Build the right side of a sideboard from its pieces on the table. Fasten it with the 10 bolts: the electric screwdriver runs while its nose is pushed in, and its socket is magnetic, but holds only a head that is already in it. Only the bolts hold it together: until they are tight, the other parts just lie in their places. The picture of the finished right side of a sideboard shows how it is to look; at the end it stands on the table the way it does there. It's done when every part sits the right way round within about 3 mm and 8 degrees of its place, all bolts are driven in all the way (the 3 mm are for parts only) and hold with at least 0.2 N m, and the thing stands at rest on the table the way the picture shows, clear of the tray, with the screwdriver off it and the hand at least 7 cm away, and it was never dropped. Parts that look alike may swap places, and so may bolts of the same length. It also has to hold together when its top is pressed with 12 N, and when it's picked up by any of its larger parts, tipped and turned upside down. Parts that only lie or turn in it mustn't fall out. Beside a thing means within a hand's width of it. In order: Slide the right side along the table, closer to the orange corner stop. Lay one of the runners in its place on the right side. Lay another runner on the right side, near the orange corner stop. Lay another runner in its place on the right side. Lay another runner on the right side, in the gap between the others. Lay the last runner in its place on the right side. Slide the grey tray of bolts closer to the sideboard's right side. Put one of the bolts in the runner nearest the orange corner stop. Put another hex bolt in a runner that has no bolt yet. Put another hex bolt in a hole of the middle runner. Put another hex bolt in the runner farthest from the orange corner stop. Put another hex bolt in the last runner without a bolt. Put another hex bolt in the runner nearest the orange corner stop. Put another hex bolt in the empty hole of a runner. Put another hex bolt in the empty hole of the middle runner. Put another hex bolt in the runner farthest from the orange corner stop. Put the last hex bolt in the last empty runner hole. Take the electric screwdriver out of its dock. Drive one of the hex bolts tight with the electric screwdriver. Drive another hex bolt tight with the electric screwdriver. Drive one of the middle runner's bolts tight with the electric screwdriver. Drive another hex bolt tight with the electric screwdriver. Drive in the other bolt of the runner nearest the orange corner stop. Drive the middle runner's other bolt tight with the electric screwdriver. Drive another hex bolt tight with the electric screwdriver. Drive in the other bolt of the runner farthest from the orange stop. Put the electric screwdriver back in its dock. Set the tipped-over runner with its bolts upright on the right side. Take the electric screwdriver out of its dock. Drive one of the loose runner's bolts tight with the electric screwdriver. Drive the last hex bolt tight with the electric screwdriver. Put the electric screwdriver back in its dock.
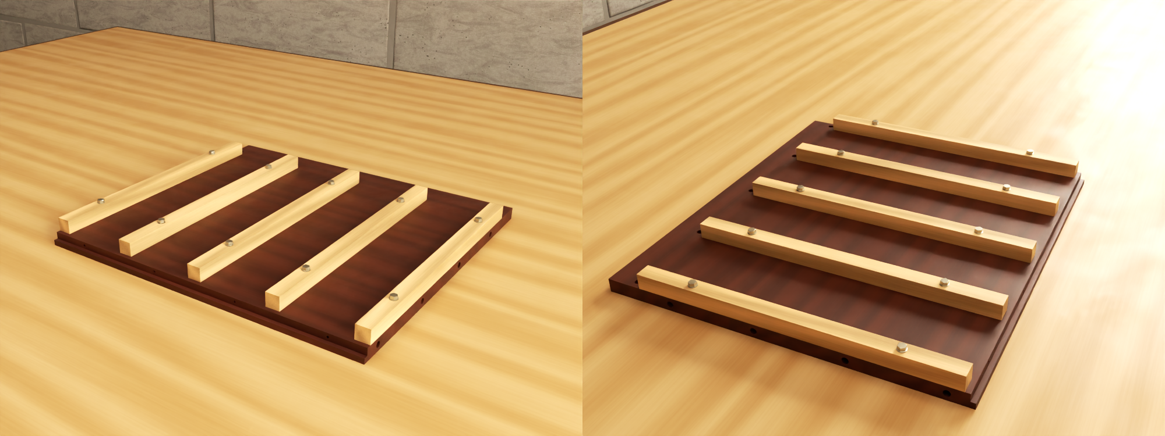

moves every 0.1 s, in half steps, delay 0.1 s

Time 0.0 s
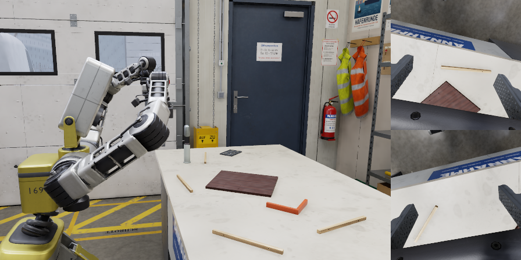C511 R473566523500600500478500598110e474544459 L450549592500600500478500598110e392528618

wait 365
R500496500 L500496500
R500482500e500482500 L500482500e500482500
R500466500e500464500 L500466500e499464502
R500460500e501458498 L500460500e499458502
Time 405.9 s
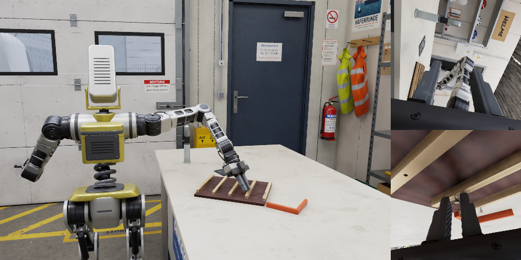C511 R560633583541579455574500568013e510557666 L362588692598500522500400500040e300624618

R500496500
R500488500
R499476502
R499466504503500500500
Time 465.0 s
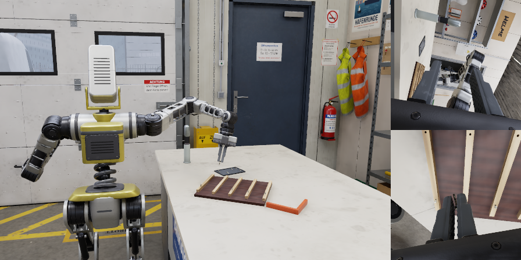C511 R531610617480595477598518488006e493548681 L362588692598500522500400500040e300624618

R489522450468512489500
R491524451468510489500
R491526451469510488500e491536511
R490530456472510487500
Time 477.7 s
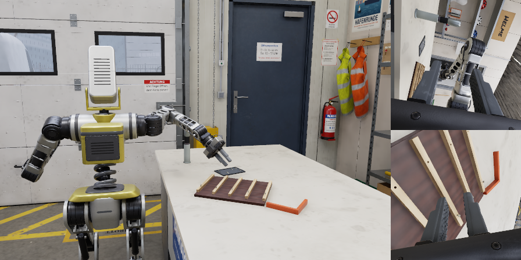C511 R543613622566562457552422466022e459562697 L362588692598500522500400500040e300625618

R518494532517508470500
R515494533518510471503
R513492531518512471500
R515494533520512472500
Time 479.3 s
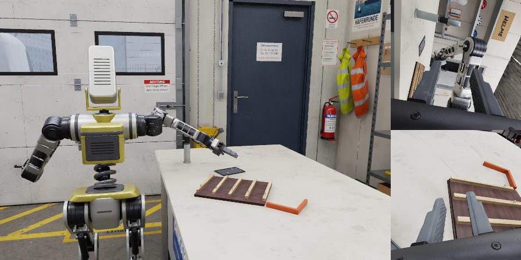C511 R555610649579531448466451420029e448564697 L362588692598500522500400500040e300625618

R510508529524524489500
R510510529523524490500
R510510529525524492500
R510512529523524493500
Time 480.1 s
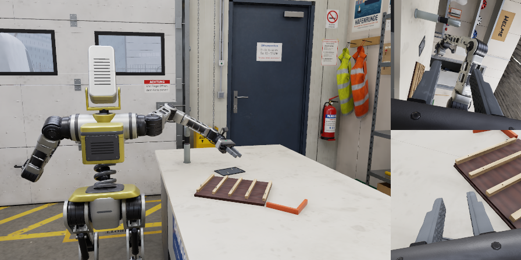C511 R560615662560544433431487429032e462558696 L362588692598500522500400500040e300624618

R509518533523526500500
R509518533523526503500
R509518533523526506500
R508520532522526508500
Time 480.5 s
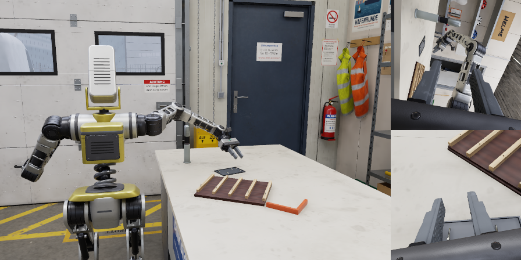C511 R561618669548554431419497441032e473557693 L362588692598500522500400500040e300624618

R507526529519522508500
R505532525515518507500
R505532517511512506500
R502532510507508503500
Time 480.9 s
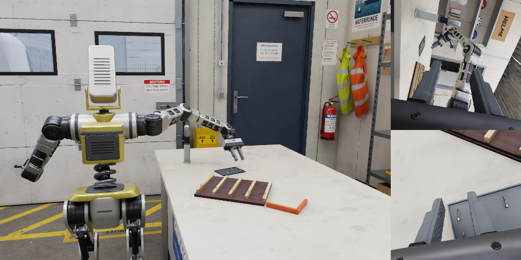C511 R563623676532567433410500457032e484559689 L362588692598500522500400500040e300624618

R500526503
R500518500e505504497
hold
hold
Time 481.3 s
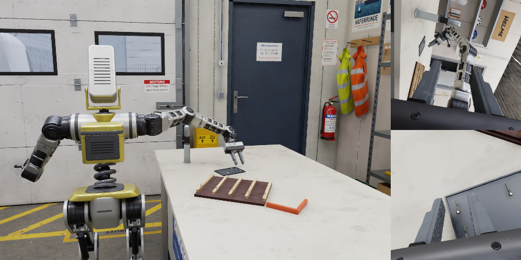C511 R563630677527571435408500462032e488562687 L362588692598500522500400500040e301624618

R500502500
hold
hold
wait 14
R500502500500500500489
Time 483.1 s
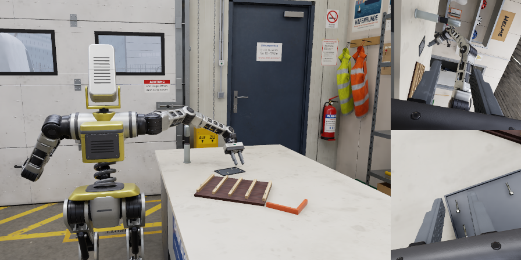C511 R563630677527571435408500462032e488562687 L362588692598500522500400500040e301623618

R500506500
R498512499
R498520499
R497524500
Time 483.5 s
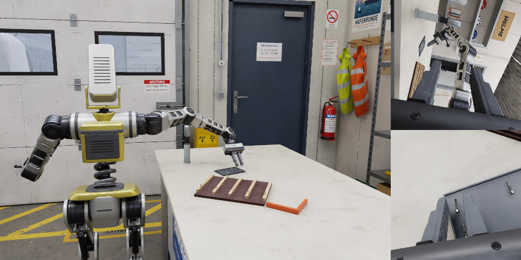C511 R563632677527571435408500462021e488563687 L362588692598500522500400500040e301623618

R500522500
R500516500
R500510500
R500506500
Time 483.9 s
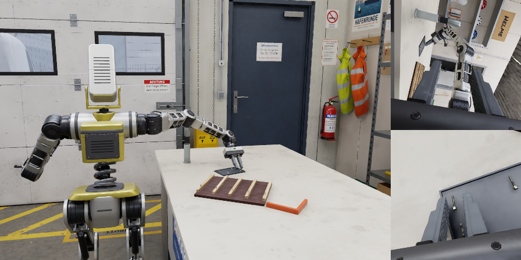C511 R563637677527571435408500462021e488567687 L362588692598500522500400500040e301623618

hold
R500500500
R500498500500500500496
hold
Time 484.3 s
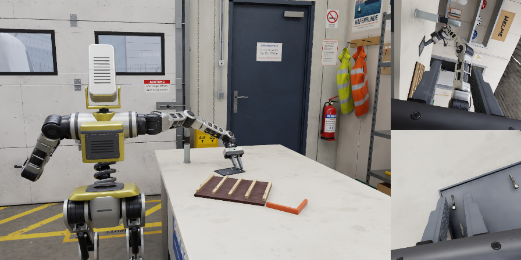C511 R563637677527571435408500462021e488567686 L362588692598500522500400500040e301623618

R500500500
hold
R500502500500500500496
hold
R500500500
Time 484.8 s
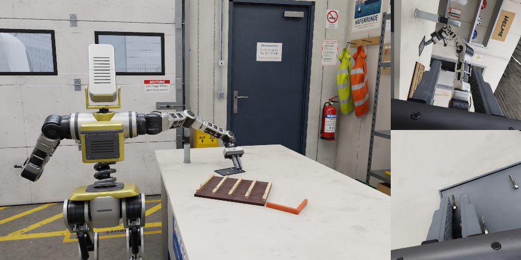C511 R563637677527571435408500462013e488567687 L362588692598500522500400500040e301623618

R500498500500500500496
hold
R500500500
R500504500
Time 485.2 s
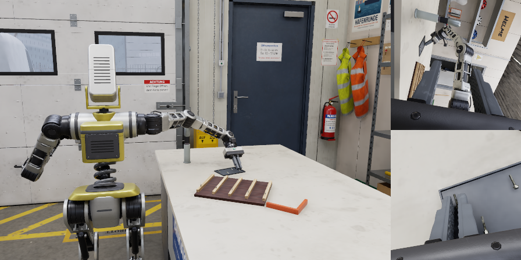C511 R563637677527571435408500462008e488567687 L362588692598500522500400500040e301623618

R500506500
R500506500
R500506500
hold
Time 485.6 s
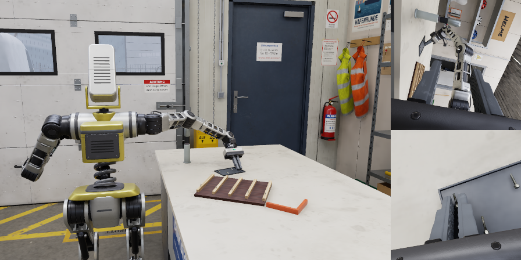C511 R563638677527571435408500462008e489568686 L362588692598500522500400500040e301623618

hold
R500502500500500500492
hold
hold
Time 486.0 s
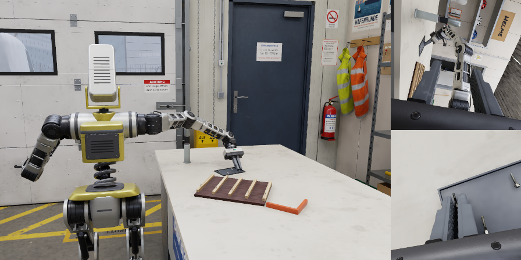C511 R563638677527571435408500462007e489568686 L362588692598500522500400500040e301623618

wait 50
R502500501
R502494501
R500482500
R498470499501502498500
R501464493504506498500
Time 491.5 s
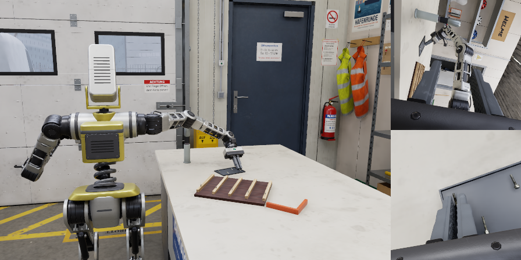C511 R563636677527571435408500462006e488567687 L362588692598500522500400500040e301623618

R504464485507510501500
R506468479511518499500
R507474472515524497500
R508478468518528497500
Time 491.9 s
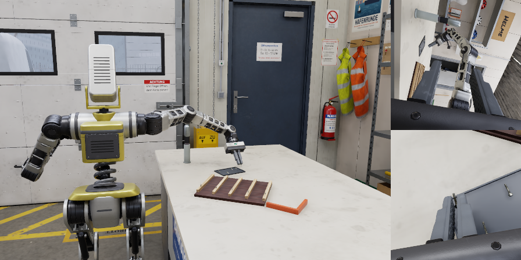C511 R564629675524573436406502467006e489560686 L362588692598500522500400500040e301623618

R509482466518530497500e527464476
R511484468519530495500 Le500504503
R511484468518530494500
R511484468518530494500
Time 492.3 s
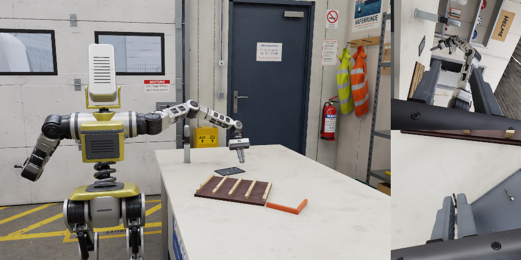C511 R566624667512582445401509492006e495552681 L362588692598500522500400500040e301624618

R511484470519530492500
R511486470518530491500
R511488470516530490500
R512488469516530490500
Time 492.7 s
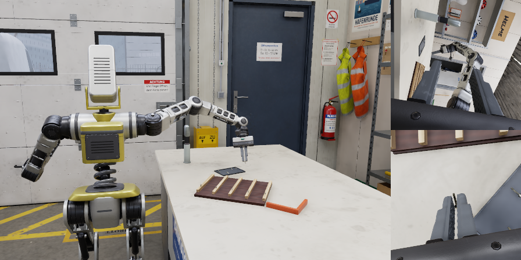C511 R568621660505589455403514517006e498547676 L362588692598500522500400500040e301624618

R514488470517530488500
R513490472517530488500e513476474
R511492470517530488500
R512492469516530487500
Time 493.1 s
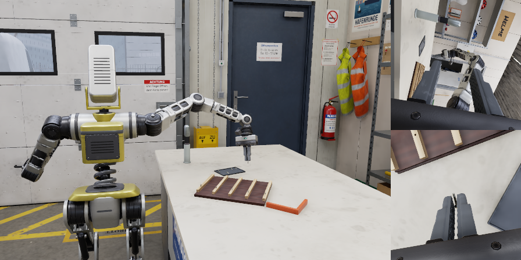C511 R571618654503594466411518542006e501542672 L362588692598500522500400500040e301624618

R514494470516530487500
R514496470516530487500
R516496471514530486500
R514496473514530486500
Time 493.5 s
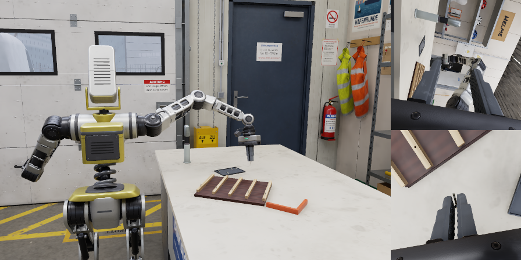C511 R574617647506597477425520564006e503539667 L362588692598500522500400500040e301624618

R514498473515528484500
R516498471515528484500
R516498471514530483500
R514500470514530483500
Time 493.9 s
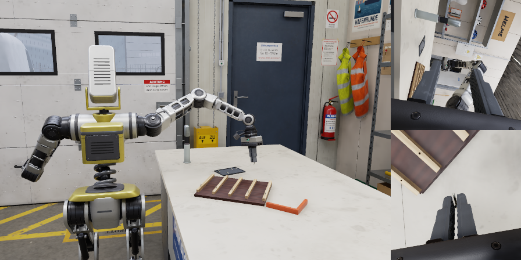C511 R577616641514598487444519581006e504536664 L362588692598500522500400500040e301624618

R514502470514528483500
R516504471512528482500
R517504470512528482500
R517504470512528482500e507488482
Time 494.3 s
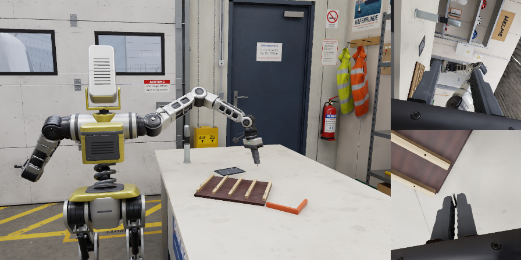C511 R580617634525597492467516593006e505534662 L362588692598500522500400500040e301624618

R515504469512528482500
R514504470514528480500
R517506470512528479500
R517506470512528479500
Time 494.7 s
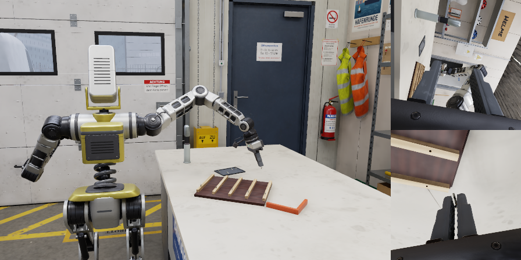C511 R584618627537593495490509599006e507532658 L362588692598500522500400500040e301624618

R517506470512528479500
R515506469512526479500e509498482
R515508469511526480500e509510495
R514510470511524480500e510520503
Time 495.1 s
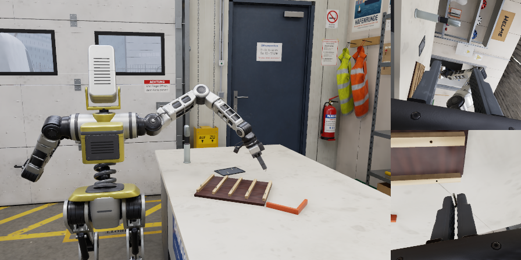C511 R588619620551586494512500599006e508531654 L362588692598500522500400500040e301624618

R515516476508520481500
R512522479507516485500
R509524486505512491500
R502524494502506494500
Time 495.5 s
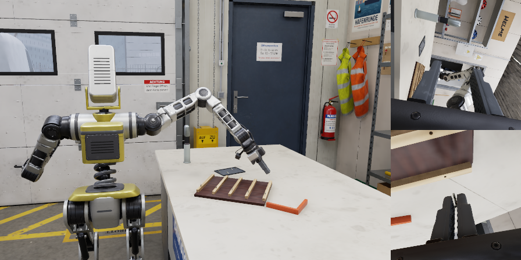C511 R590623614561579491527490596006e511535653 L362588692598500522500400500040e301624618

R501520498
R501512498
R502504501
hold
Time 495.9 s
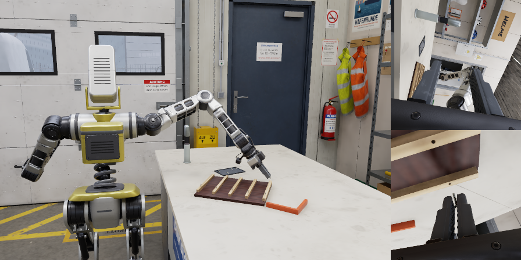C511 R591627613562577490529489595006e513538653 L362588692598500522500400500040e301624618

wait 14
R500502500
R500504500
R498508499
R498510499
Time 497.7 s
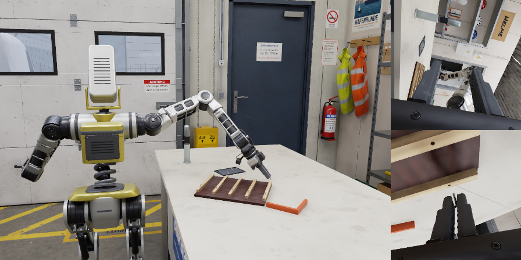C511 R591628614562577490529489595006e513538653 L362588692598500522500400500040e301624618

R498512499
R498510499
R498508499
R498506499
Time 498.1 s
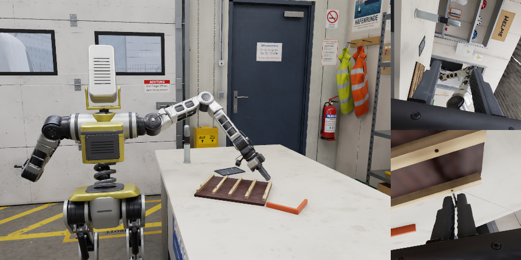C511 R591630613562578490529489595006e514540653 L362588692598500522500400500040e301624618

R500506500
hold
R500502500
R500502500
R500504500
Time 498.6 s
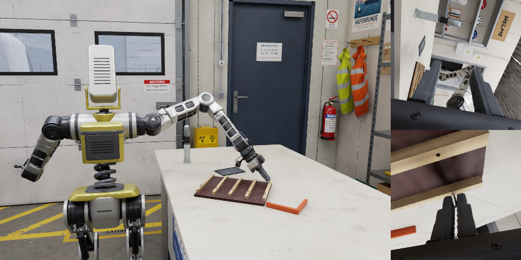C511 R591631613562578490529489595006e514541653 L362588692598500522500400500040e301624618

R500504500
R500504500
R500504500
hold
